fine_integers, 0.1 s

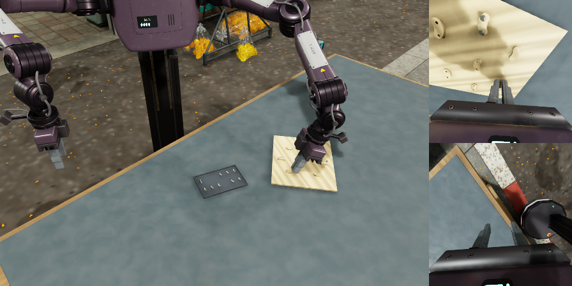R 504 -331 156, 0 0 -100, -100 0 0, 44. L 574 352 27, -4 -33 -94, 99 -17 2, 6. Base. Camera 1271 -79 772, -75 18 -64, 24 97 -1
50406,-33062,15575,-22184,22217,8,4398,57396,35230,2703,22121,18582,-3646,603,0,0,0

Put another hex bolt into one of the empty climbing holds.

50404,-33068,15574,-22178,22212,16,4398,57357,35222,2504,22125,18582,-3643,0,0,-4,-3
